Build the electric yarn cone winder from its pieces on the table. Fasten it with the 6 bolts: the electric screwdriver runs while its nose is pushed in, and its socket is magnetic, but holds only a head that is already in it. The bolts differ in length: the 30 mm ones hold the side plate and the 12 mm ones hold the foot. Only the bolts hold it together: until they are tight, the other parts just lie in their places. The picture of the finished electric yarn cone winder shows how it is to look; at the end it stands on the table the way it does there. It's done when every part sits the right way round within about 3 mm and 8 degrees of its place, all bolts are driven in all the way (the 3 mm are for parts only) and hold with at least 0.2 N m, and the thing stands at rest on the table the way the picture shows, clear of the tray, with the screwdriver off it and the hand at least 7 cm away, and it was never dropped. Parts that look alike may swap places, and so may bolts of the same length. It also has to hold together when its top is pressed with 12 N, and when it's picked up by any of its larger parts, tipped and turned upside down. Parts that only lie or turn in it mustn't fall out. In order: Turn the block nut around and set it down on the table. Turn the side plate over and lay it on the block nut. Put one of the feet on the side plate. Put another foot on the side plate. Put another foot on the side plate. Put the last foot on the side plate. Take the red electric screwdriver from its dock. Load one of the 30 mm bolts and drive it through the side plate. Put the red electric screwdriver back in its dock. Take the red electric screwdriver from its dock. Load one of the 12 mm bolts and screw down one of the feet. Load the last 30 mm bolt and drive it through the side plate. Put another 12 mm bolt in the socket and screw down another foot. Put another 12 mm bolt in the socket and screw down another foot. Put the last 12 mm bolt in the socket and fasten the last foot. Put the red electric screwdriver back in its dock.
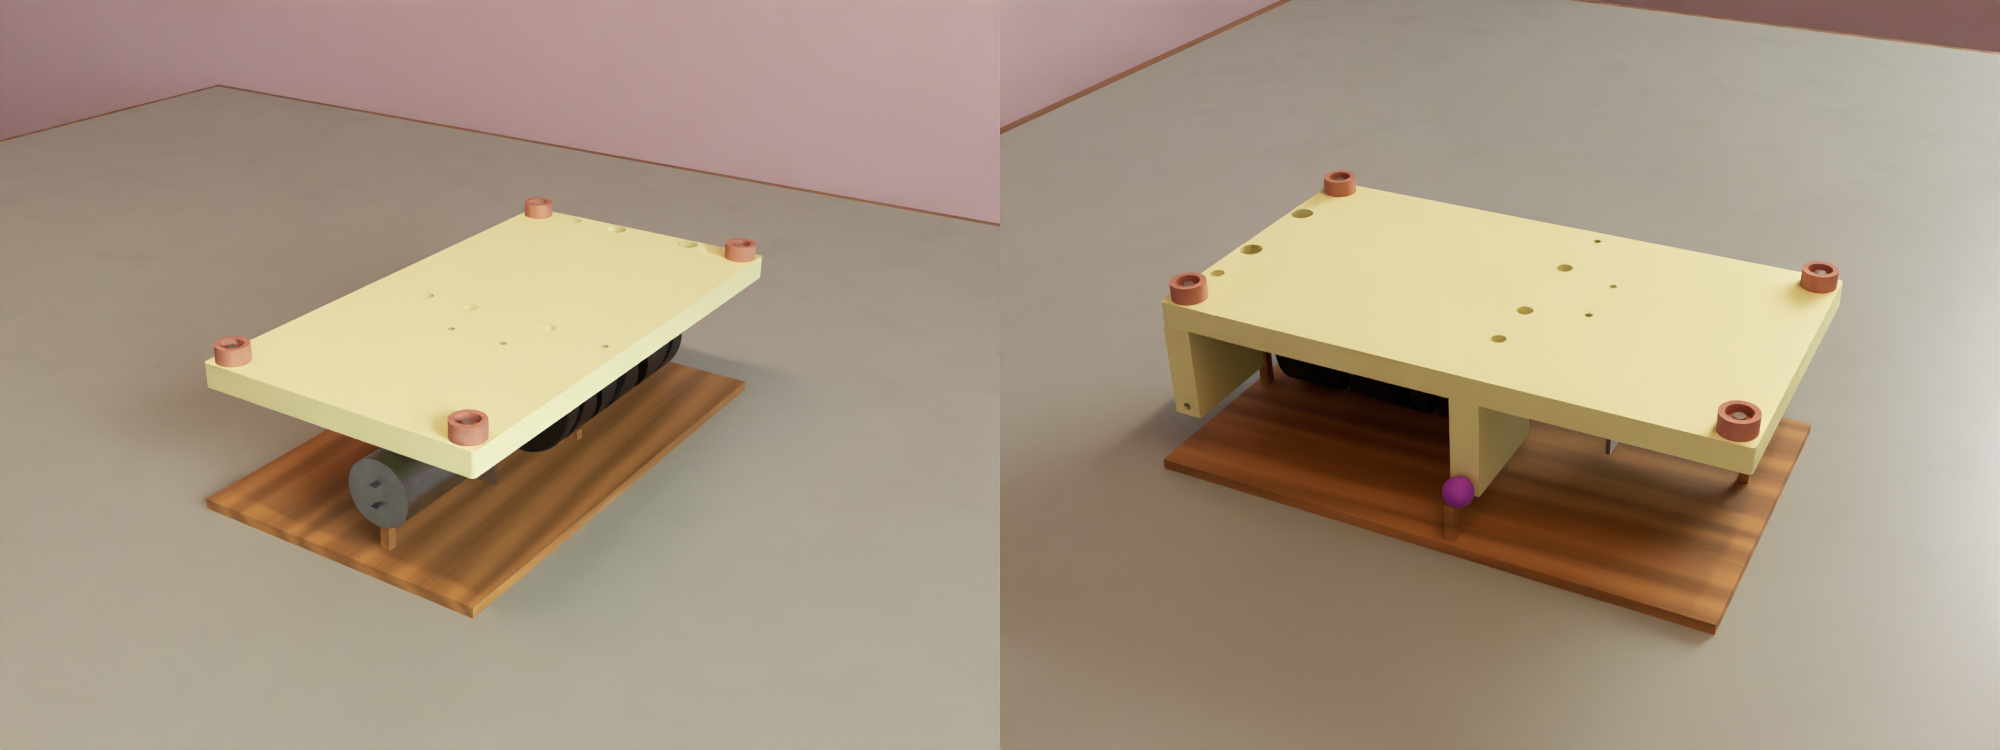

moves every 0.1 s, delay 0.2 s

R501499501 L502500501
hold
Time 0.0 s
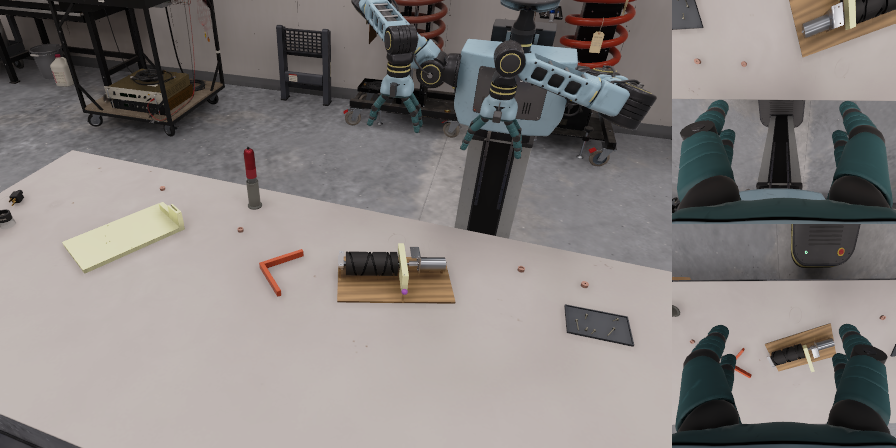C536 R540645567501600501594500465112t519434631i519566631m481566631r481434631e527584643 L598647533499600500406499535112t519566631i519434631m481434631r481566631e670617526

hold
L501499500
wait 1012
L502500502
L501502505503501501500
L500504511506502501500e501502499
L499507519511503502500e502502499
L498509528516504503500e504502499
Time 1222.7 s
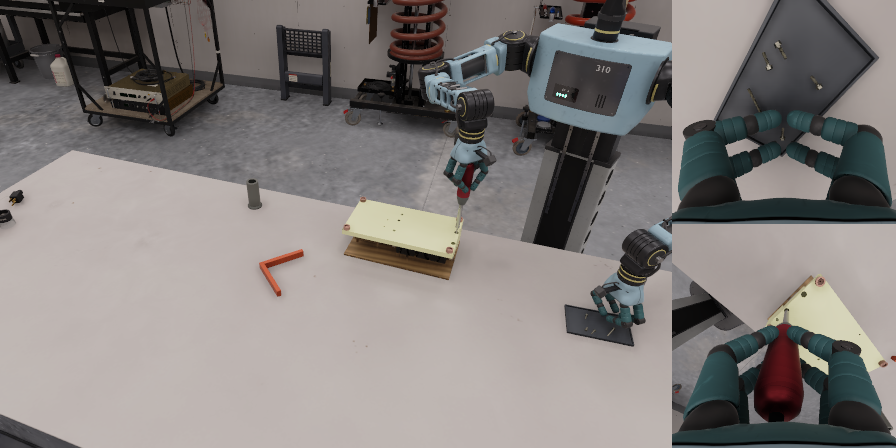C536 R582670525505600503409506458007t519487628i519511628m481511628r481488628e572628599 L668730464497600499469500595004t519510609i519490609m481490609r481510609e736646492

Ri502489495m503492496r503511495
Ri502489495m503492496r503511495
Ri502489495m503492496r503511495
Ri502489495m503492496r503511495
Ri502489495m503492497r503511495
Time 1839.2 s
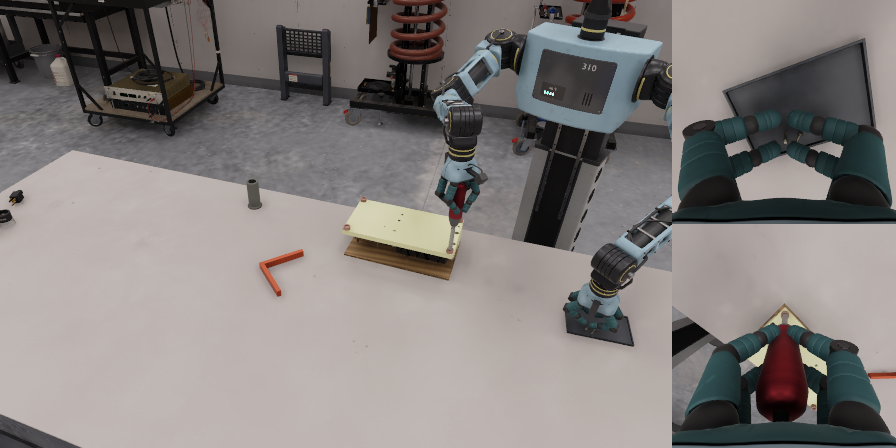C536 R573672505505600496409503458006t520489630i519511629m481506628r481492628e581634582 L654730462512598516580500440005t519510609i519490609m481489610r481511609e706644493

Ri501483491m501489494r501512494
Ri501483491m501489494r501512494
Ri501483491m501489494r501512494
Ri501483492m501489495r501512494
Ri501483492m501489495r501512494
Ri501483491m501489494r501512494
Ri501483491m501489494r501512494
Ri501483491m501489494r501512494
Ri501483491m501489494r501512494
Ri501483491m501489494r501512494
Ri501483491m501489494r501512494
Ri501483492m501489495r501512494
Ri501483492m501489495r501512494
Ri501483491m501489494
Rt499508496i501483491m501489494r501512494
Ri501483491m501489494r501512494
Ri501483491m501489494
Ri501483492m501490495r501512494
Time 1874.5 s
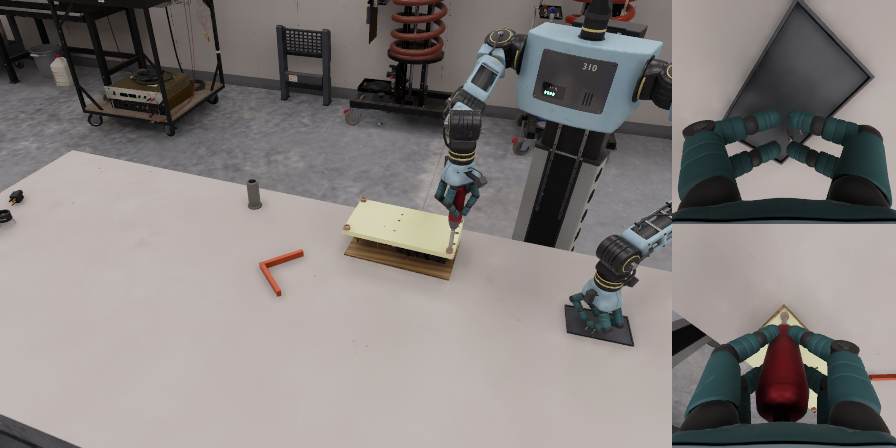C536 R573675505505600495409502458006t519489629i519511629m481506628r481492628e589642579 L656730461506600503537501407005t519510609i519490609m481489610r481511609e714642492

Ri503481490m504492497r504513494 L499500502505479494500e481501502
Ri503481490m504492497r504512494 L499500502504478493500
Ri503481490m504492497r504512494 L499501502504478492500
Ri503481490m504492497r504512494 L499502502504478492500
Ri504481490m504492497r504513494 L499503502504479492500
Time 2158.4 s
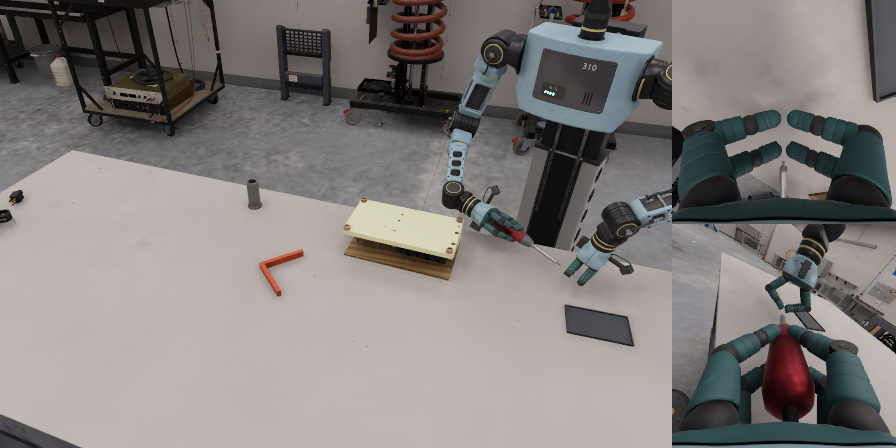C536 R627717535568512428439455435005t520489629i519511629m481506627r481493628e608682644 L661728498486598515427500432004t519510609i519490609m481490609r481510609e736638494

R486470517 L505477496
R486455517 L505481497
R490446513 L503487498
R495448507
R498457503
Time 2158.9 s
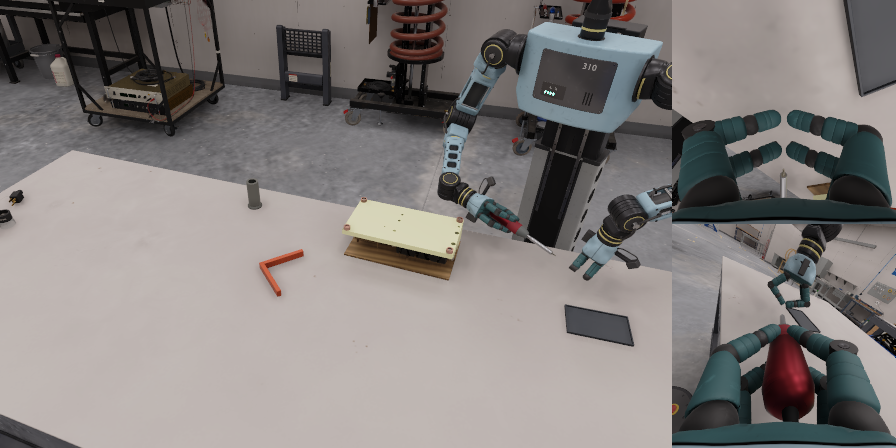C536 R622708540568513428439455435005t520489629i519511629m481506627r481493628e604679652 L663721497486598514427500432004t519510609i519490609m481490609r481510609e740634494

R499471501
hold
hold
hold
hold
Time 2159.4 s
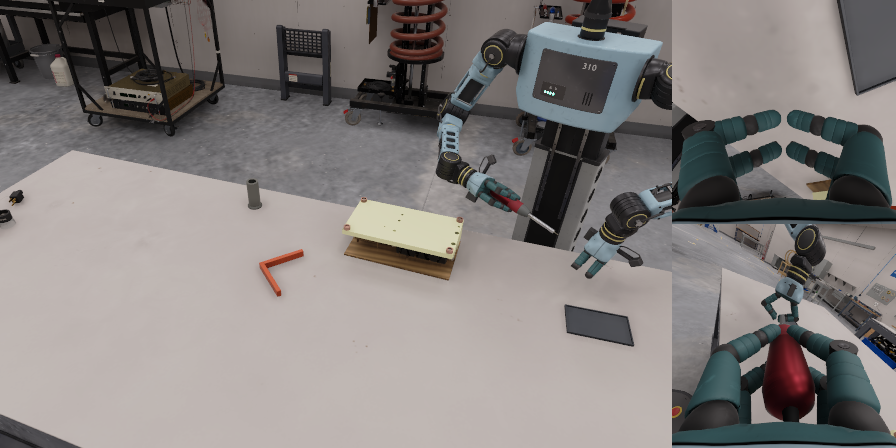C536 R621694541568513428439455435005t520489629i519511629m481506627r481493628e601677655 L663720497486598515427500432004t519510609i519490609m481490609r481510609e740634494

hold
hold
hold
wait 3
B500499507
B500498522
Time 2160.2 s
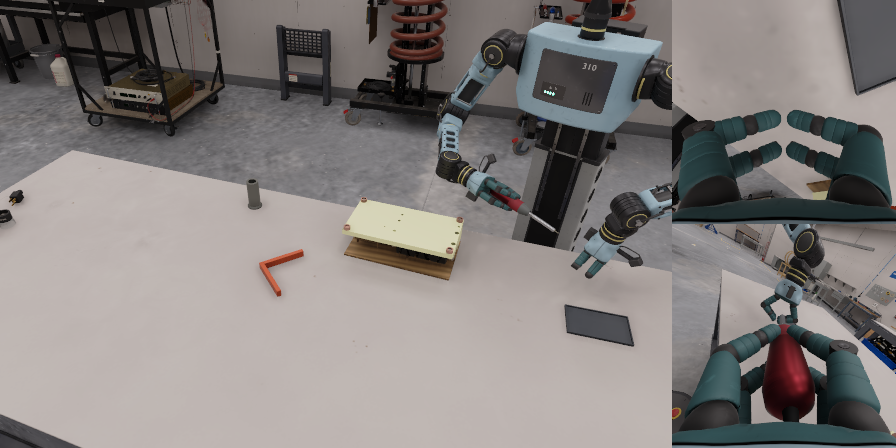C536 R621694541568512428439455435005t520489629i519511629m481506627r481493628e601677655 L663720497486598515427500432004t519510609i519490609m481490609r481510609e740634494

B501497539
B501497552
R501499501 B501496561
B501495565
B502495564
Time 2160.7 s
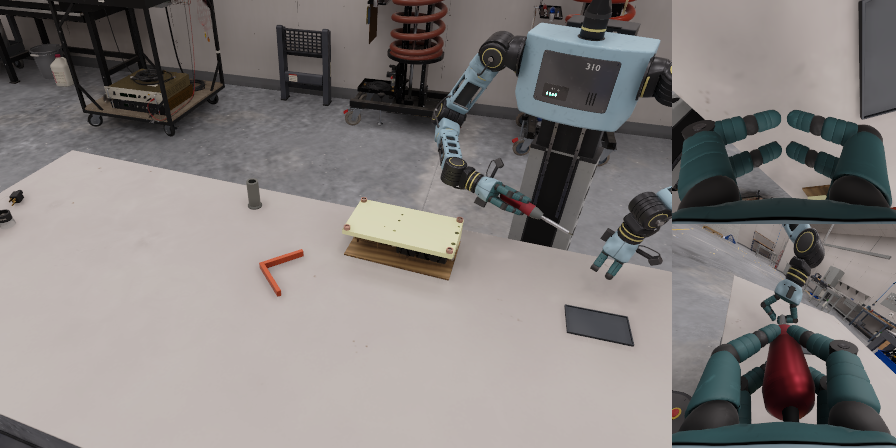C536 R631694533579512439450455426005t520489629i519511629m481506627r481493628e593677643 L678720496484598512438500422004t519510609i519490609m481490609r481510609e755634505

B501496556
B501497544
B501498528
B500499512
hold
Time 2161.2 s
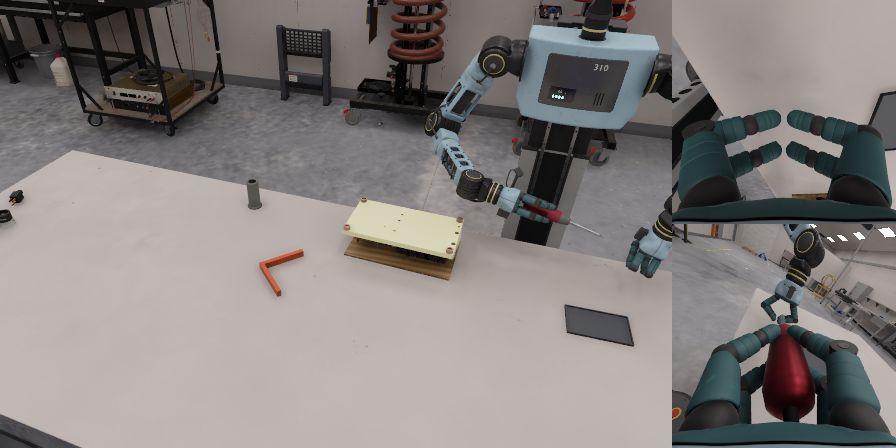C536 R644694526588512455465455418005t520489629i519511629m481506627r481493628e586677626 L697720498482598509454500411004t519510609i519490609m481490609r481510609e771634522

hold
hold
hold
hold
hold
hold
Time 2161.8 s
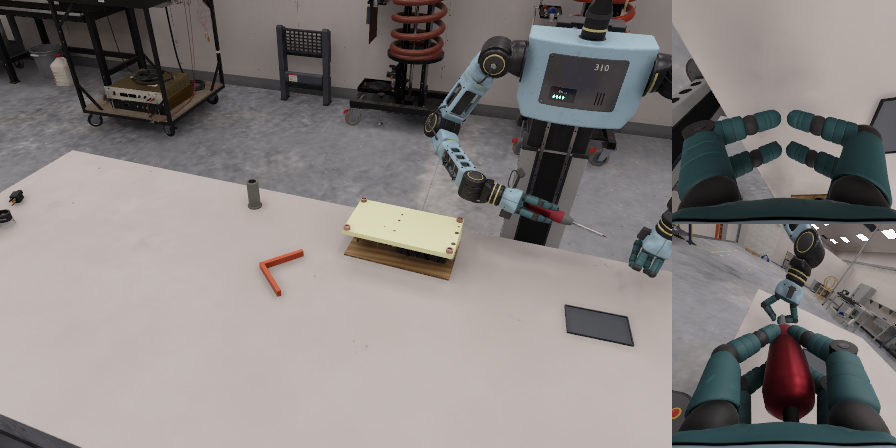C536 R644694526589512455465455418005t520489629i519511629m481506627r481493628e586677626 L697720498482598509454500411004t519510609i519490609m481490609r481510609e771634522

hold
hold
hold
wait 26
R496496502501500501500
R487491502504501503500
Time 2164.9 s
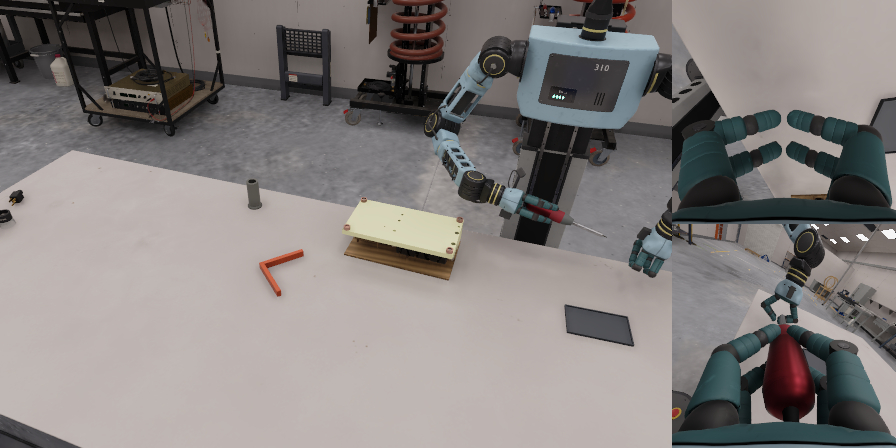C536 R644694526589512455465455418005t520489629i519511629m481506627r481493628e586677626 L697720498482598509454500411004t519510609i519490609m481490609r481510609e771634522

R474485503507501505500
R460479504511502507500
R450474504514502509500
R444472505515503510500
R442471505515504511500
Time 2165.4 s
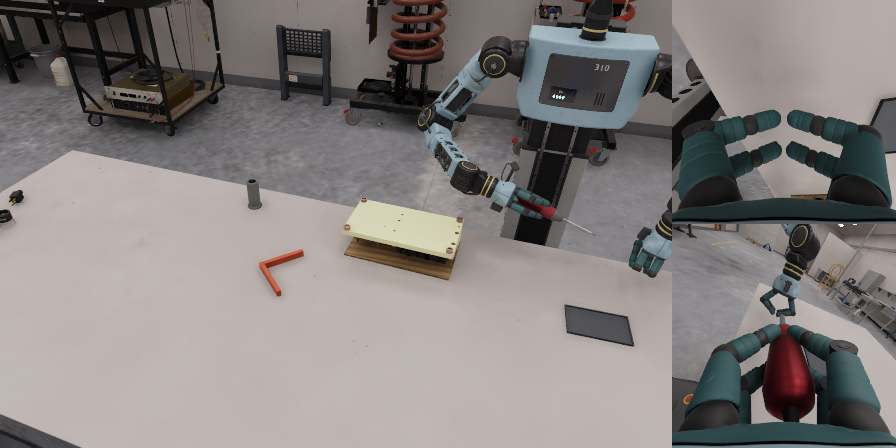C536 R633689527587523456466461414005t520489629i519511629m481506627r481493628e577671627 L697720498482598509454500411004t519510609i519490609m481490609r481510609e771634522

R441471504515504511500
R441470504516505512500
R442470504516505512500
R442470504515506512500
R442471504515506512500
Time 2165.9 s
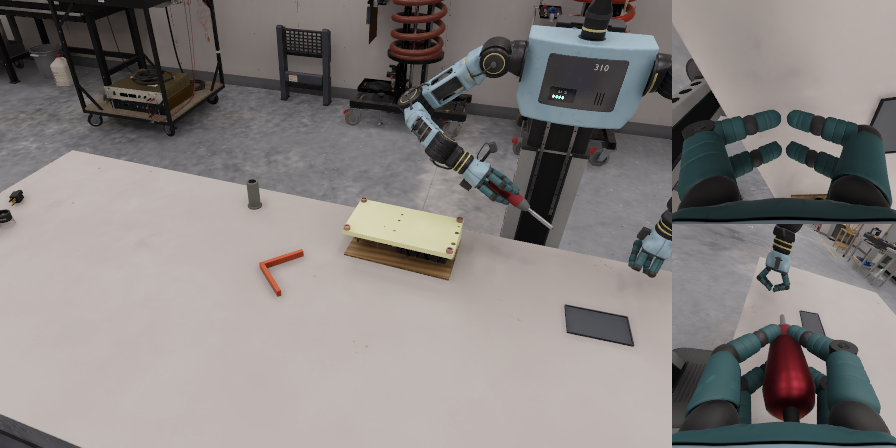C536 R609678528578546458466475409005t520489629i519511629m481506627r481493628e562655628 L697720498482598509454500411004t519510609i519490609m481490609r481510609e771634522

R441472504515507512500t498509496
R440473503515507512500
R439474503514508512500
R438477504514508512500t499509496
R438480505514509513500
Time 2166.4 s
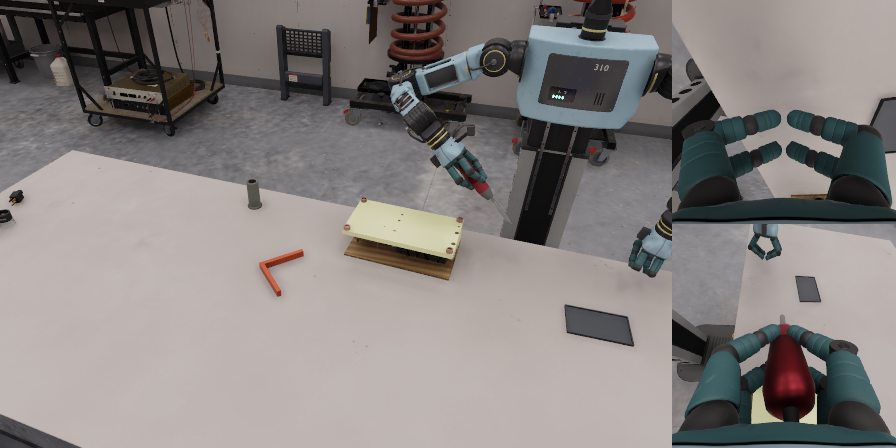C536 R586668529566566464461488409005t520489629i519511629m481506627r481493628e553641625 L697720498482598509454500411004t519510609i519490609m481490609r481510609e771634522

R438484505514509513500
R438487505513509513500
R437490505513509513500
R437493505513509514500
R437495505513509514500
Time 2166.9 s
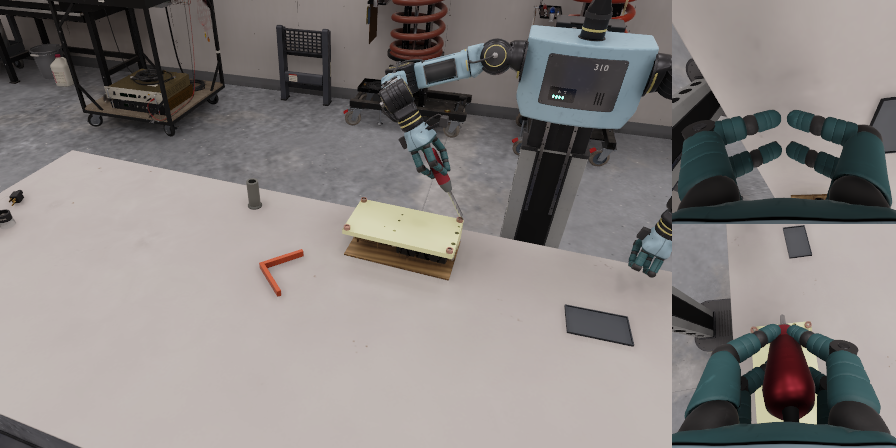C536 R560662531549582471452497412005t520489629i519511629m481506627r481493628e550635620 L697720498482598509454500411004t519510609i519490609m481490609r481510609e771634522

R437498504512510514500
R437499504512510514500
R437500504511510515500
R438500504511510515500
R439499504510510515500
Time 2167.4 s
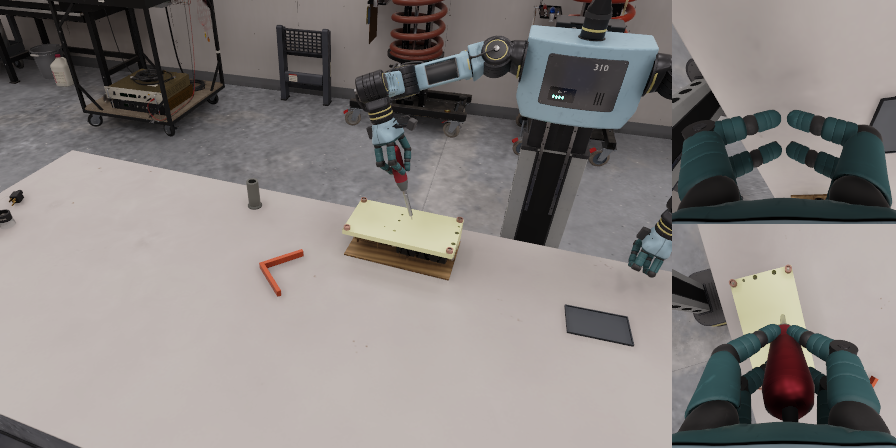C536 R534662532530593480441501419005t520489629i519511629m481506627r481493628e549634610 L697720498482598509454500411004t519510609i519490609m481490609r481510609e771634522

R441498504510510515500
R445500504509510515500
R453506504508508513500
R465511503506506510500
R480513502
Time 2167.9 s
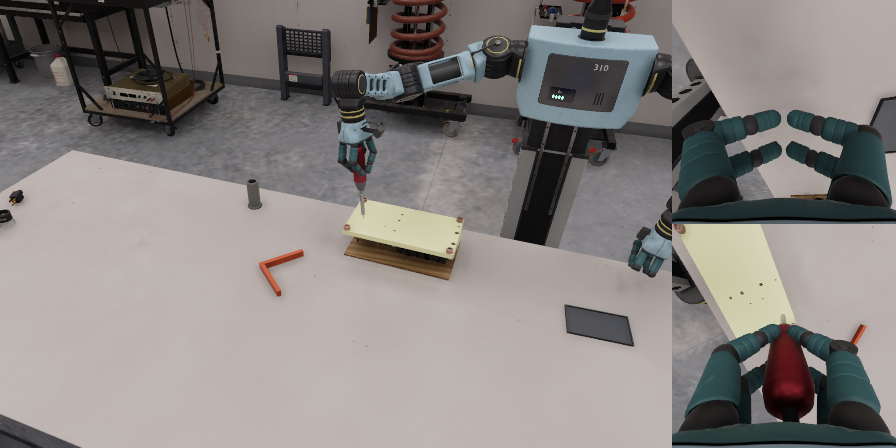C536 R511663533510599490431500428005t520489629i519511629m481506627r481493628e550629598 L697720498482598509454500411004t519510609i519490609m481490609r481510609e771634522

R491511502501502504500
hold
hold
R501500501500500501500
hold
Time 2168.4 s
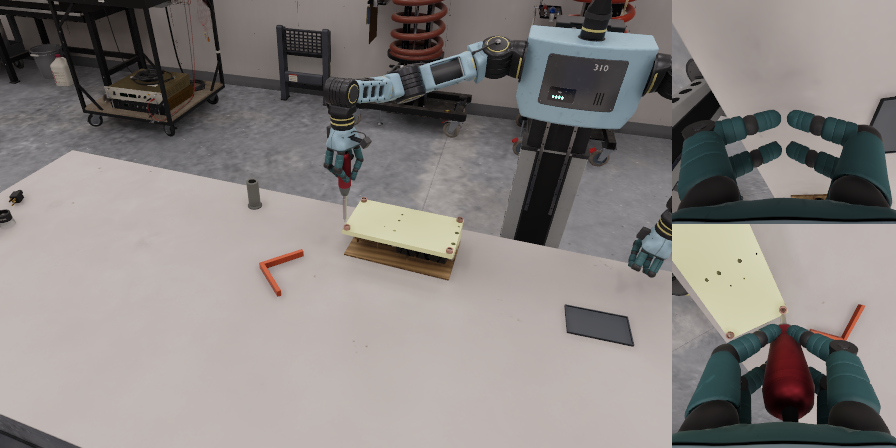C536 R505667534504600492428498430005t520489629i519511629m481506627r481493628e551630596 L697720498482598509454500411004t519510609i519490609m481490609r481510609e771634522

hold
hold
hold
hold
hold
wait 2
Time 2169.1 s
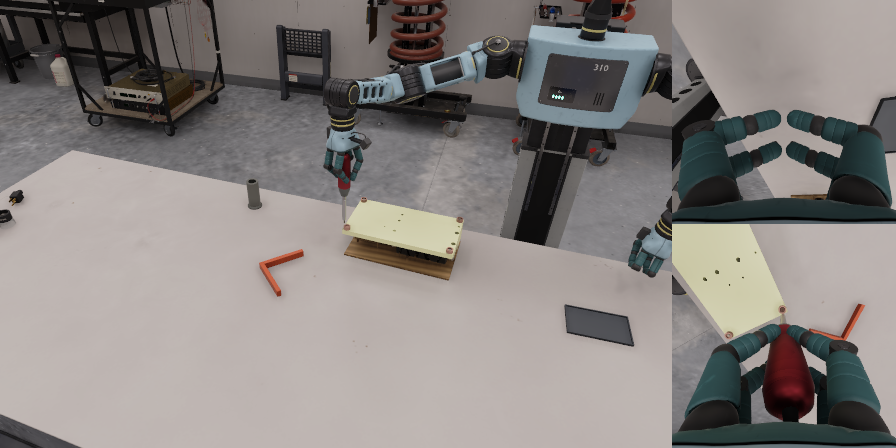C536 R505668533504600492429497430005t520489629i519511629m481506627r481493628e551630596 L697720498482598509454500411004t519510609i519490609m481490609r481510609e771634522

hold
hold
hold
hold
hold
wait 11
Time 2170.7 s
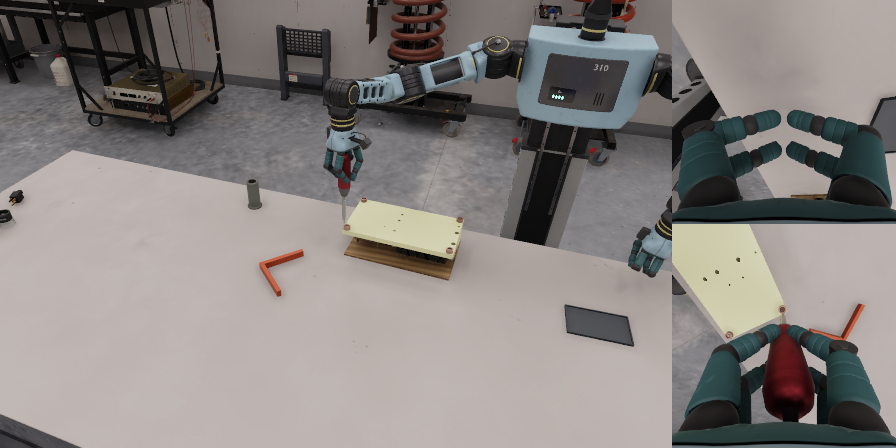C536 R505668533504600492429497430005t520489629i519511629m481506627r481493628e551630596 L697720498482598509454500411004t519510609i519490609m481490609r481510609e771634522

hold
hold
hold
hold
hold
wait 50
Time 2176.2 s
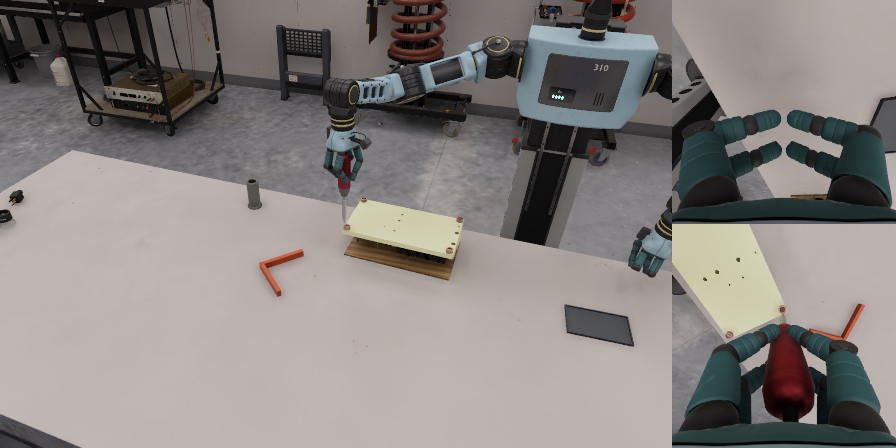C536 R505668533504600492429497430005t520489629i519511629m481506627r481493628e551630596 L697720498482598509454500411004t519510609i519490609m481490609r481510609e771634522

hold
hold
hold
hold
hold
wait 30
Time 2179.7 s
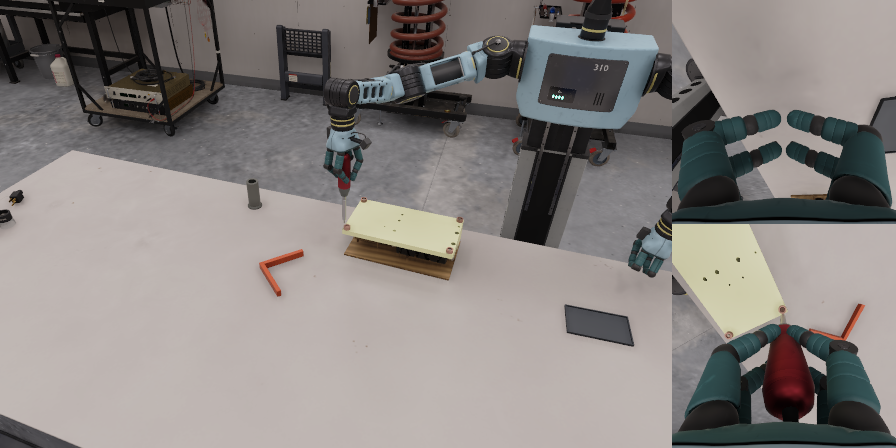C536 R505668533504600492429497430005t520489629i519511629m481506627r481493628e551630596 L697720498482598509454500411004t519510609i519490609m481490609r481510609e771634522

hold
hold
hold
hold
hold
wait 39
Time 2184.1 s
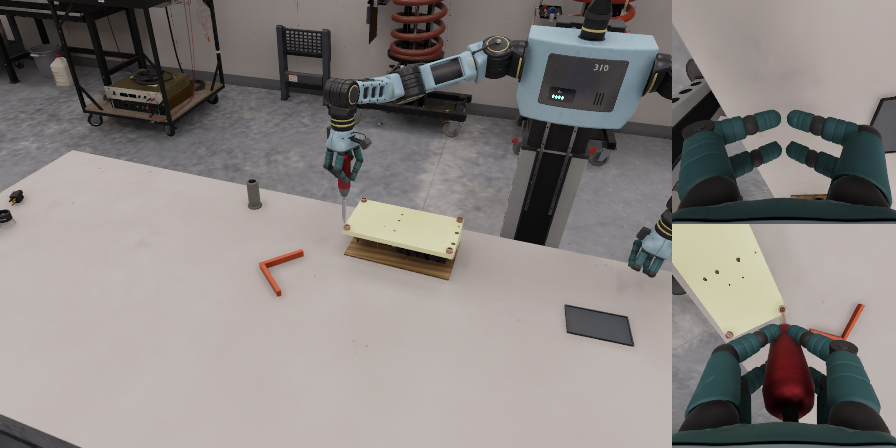C536 R505668533504600492429497430005t520489629i519511629m481506627r481493628e551630596 L697720498482598509454500411004t519510609i519490609m481490609r481510609e771634522

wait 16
R504498499
R507500497
R508502496
R507504496
R505503498
hold
hold
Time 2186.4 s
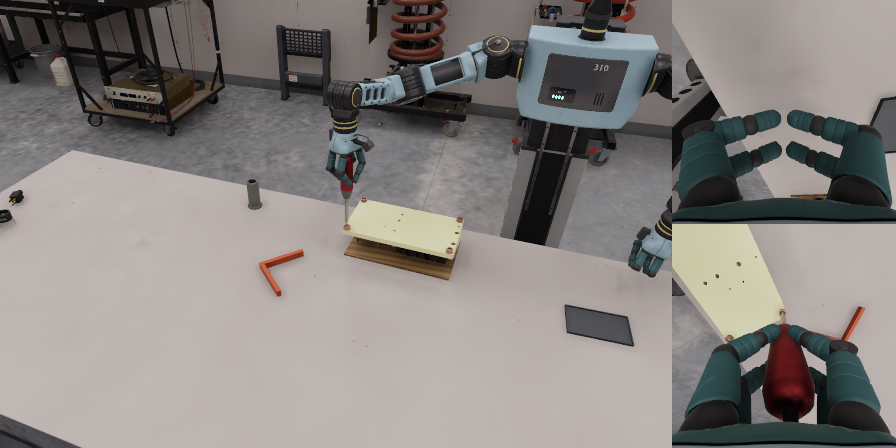C536 R507669532504600492429497430005t520489629i519511629m481506627r481493628e551631596 L697720498482598509454500411004t519510609i519490609m481490609r481510609e771634522

hold
R502498501
hold
hold
hold
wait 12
